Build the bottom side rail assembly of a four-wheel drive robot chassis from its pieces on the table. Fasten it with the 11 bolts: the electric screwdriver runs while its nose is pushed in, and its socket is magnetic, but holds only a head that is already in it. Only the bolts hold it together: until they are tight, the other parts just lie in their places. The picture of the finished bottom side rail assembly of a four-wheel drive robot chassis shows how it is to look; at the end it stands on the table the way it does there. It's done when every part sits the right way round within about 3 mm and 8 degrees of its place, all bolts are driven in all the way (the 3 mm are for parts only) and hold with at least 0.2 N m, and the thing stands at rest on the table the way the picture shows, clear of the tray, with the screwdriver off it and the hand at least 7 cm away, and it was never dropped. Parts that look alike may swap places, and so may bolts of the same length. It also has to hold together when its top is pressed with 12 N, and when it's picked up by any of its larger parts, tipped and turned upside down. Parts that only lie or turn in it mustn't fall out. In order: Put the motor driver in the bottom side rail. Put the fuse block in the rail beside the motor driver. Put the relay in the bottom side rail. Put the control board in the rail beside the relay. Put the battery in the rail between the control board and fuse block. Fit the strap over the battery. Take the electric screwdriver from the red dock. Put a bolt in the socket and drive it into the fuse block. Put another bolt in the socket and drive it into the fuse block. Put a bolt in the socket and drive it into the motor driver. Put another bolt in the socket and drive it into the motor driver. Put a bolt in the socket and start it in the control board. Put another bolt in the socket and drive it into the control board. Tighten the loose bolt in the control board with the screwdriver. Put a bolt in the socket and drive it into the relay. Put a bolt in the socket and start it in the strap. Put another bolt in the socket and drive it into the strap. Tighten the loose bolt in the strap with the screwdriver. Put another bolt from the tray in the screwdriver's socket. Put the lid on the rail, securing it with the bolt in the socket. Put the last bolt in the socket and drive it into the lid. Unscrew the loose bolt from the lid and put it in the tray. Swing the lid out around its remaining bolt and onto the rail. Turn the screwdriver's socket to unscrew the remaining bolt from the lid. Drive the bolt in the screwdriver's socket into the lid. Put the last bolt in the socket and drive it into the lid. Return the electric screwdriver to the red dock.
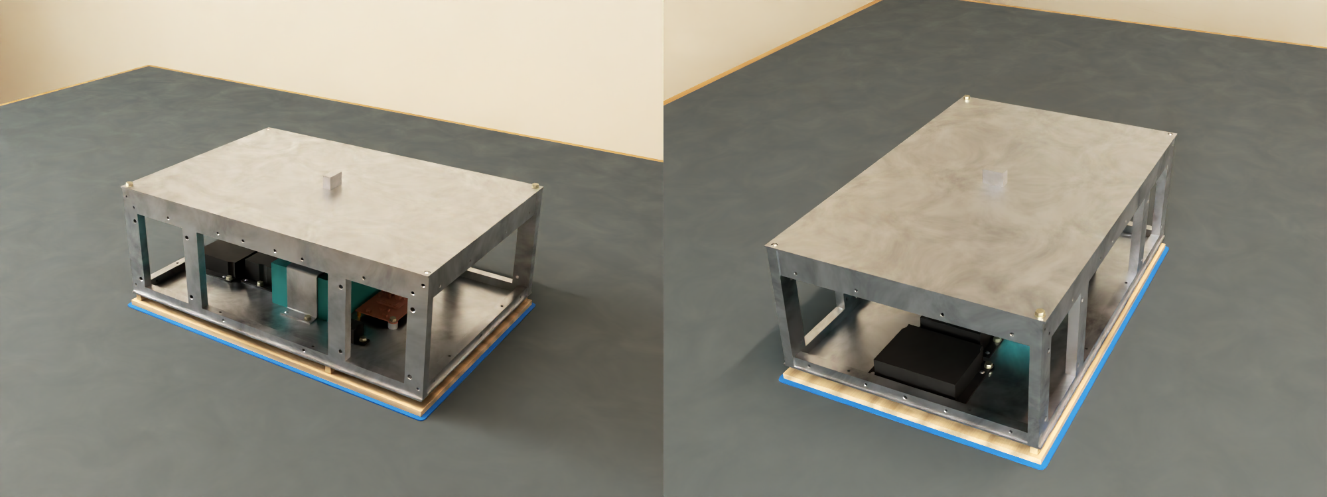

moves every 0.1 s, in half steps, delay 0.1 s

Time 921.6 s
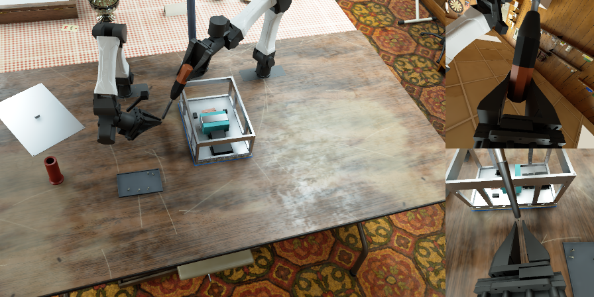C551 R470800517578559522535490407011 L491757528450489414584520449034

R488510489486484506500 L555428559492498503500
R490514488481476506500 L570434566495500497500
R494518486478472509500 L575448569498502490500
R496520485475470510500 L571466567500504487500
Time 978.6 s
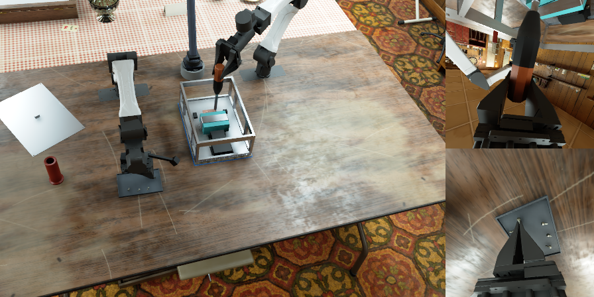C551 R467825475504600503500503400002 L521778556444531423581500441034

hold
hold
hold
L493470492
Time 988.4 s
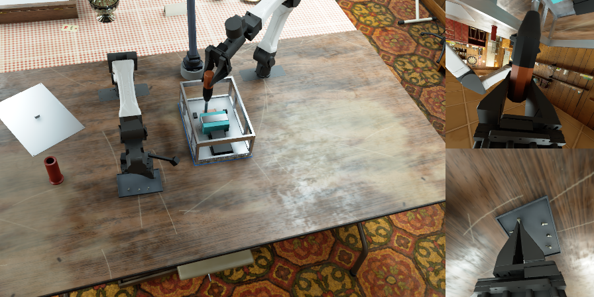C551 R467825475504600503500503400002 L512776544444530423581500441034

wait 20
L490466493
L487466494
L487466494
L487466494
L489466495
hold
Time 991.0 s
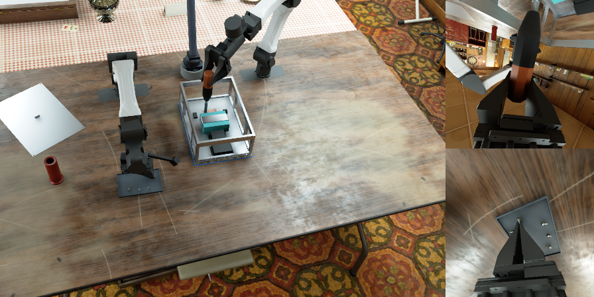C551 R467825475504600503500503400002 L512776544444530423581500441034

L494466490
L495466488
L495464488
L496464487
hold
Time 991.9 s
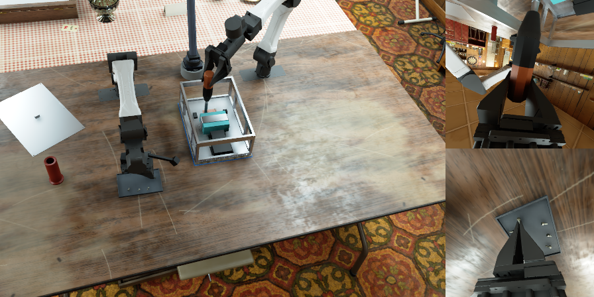C551 R467825475504600503500503400002 L512777544444530423581500441034

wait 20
L491468491
L493474492490500506500
L498486495494500504500
L505512503503500499500
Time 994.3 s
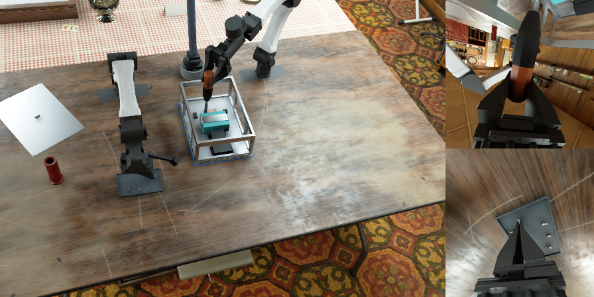C551 R467825475504600503500503400002 L512777544444530423581500441034

L512540513512500490500
L520566522522500484500
L529588532530500477500
L535604542537502472500
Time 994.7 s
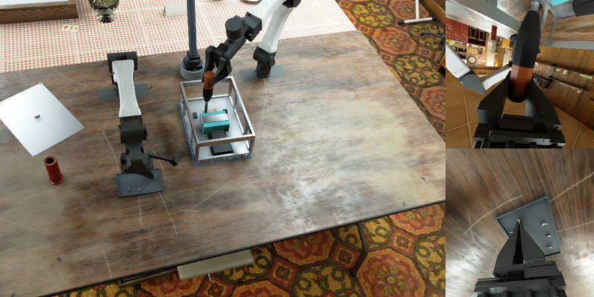C551 R467825475504600503500503400002 L512777544444530423581501441034

L540614549541502467500
L540612549541500467500
L540610549
hold
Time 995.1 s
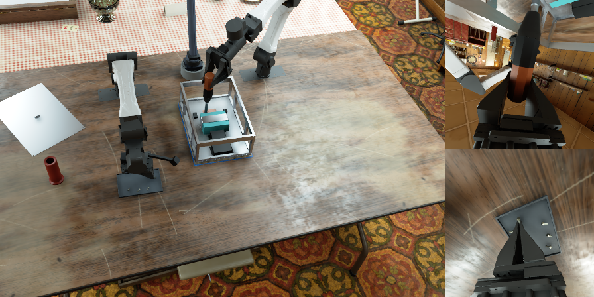C551 R467825475504600503500503400002 L513778544444530423581502442034

hold
L538608548
hold
hold
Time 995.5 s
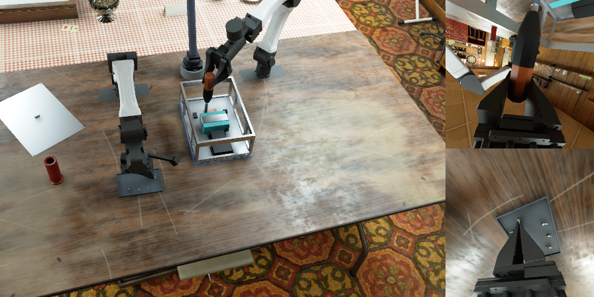C551 R467825475504600503500503400002 L513778544444530423581502442034

L538606548
hold
hold
hold
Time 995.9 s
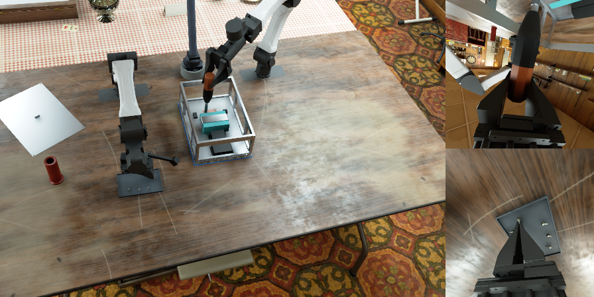C551 R467825475504600503500503400002 L512779544444530423581502442034

hold
hold
hold
L540606549
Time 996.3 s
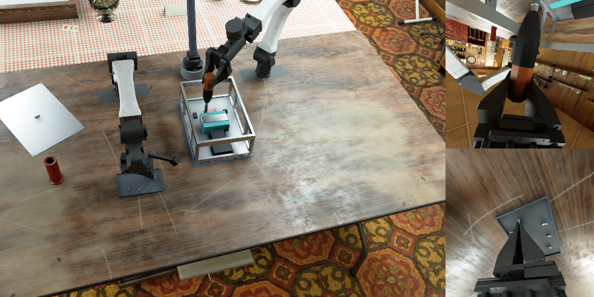C551 R467825475504600503500503400002 L512779544444530423581502442034

hold
L539606551
hold
hold
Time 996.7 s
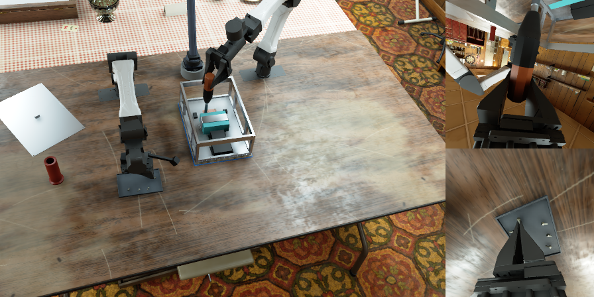C551 R467825475504600503500503400002 L513779544445530422582502443034

hold
hold
hold
L537606550
hold
hold
L537606550
hold
hold
L537608550
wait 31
L533592541533502470500
L522564527522502478500
L512536513513502487500
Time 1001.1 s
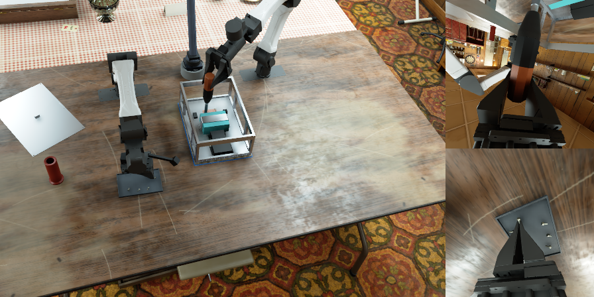C551 R467825475504600503500503400002 L513779544445530422582502443034

L504510504505502494500
L500494500499502497500
L496488498496502500500
L498496499498502499500
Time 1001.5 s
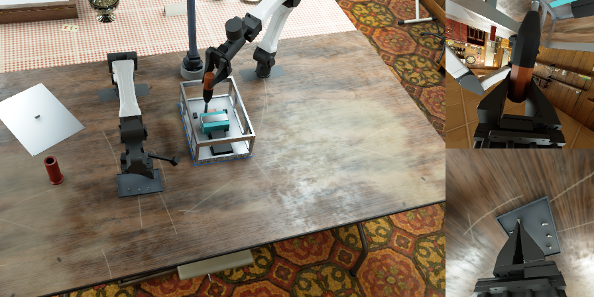C551 R467825475504600503500503400002 L512778544444530422582501442034

L506520505505502494500
L512546515515502488500
L521574529526502480500
L529596539534502472500
L539614551541502467500
L542618555542502465500
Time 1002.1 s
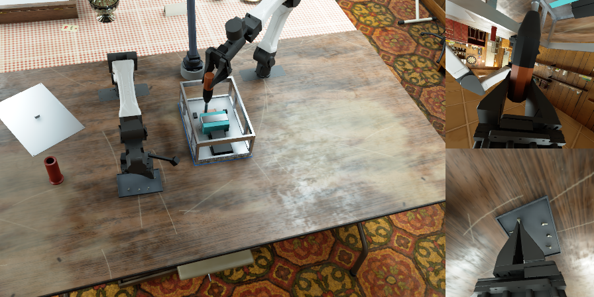C551 R467825475504600503500503400002 L512778544444530423581501442034

L542616555542502465500
hold
L542614555
hold
L543614553543502463500
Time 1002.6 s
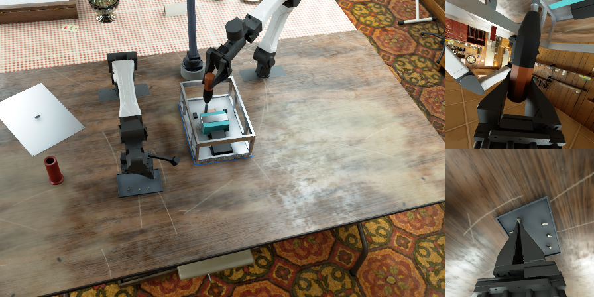C551 R467825475504600503500503400002 L513779544444530423581502442034

hold
hold
hold
hold
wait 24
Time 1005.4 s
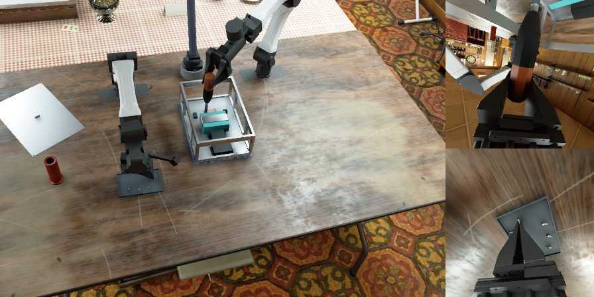C551 R467825475504600503500503400002 L513779544444530423581502442034

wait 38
L537602548539502468500
L526572533526502475500
L517542520515500483500
L510516507506500492500
L503498499499500497500
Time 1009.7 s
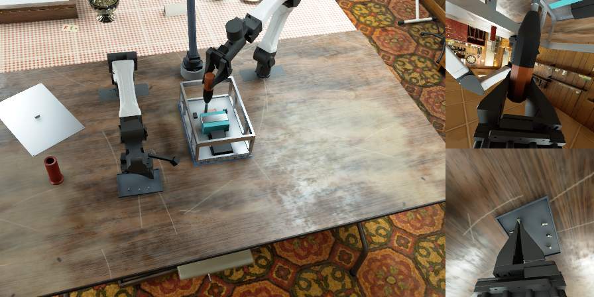C551 R467825475504600503500503400002 L513778544444530423581502442034

L496478496493500501500
R500498500 L494464490490500506500
R499494502 L492460489490500506500
R500488504501498498500 L490452493489500508500
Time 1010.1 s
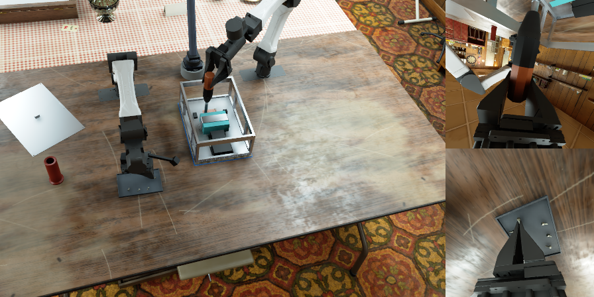C551 R467825475504600503500503400002 L512778544444530423581501442034

R499482511502496492500 L493440496488500510500
R500476518503494486500 L493422501487500513500
R501476530505490478500 L496400504487500521500
R504476540505488471500 L495382506486500527500
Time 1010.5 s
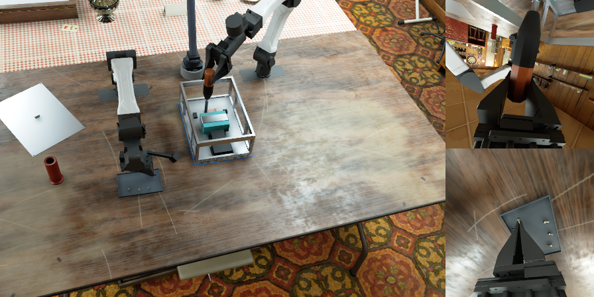C551 R467823477508600504502504400002 L512773545444530423581501442034

R507474548507486468500 L492378507484500532500
R507472553507484463500 L489384499483500534500
R506472555505484462500 L480396486480502535500
R505472556504484462500 L467408472476502535500
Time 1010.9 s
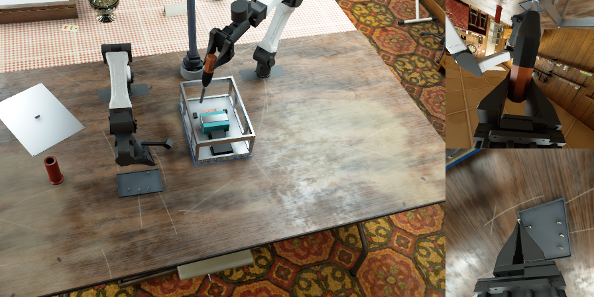C551 R468818485528596510513506401002 L512759547441521422581510442034

R506470559504486462500 L453424456471498535500
R506470564505486460500 L444438443469494536500
R506468568502488461500 L438452437469490534500
R507466571502488461500 L437462439472486533500
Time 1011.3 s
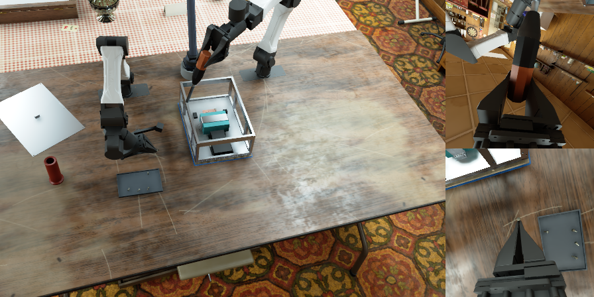C551 R468813496549586516524504403002 L504752540440505420580516442034

R507464571502488461500 L442472446476484530500
R509464567500488460500 L454480459482486527500
R510466556498492463500 L467478472484490523500
R509470545497494470500 L479472485
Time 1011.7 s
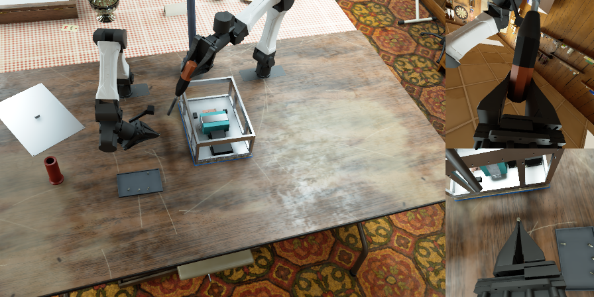C551 R469807509568571521532497405002 L493756529448492415583519447034

R507478530499496479500 L487464491
R504486520500498487500 L493460496
R502494510
R500498504499500497500 L500454500
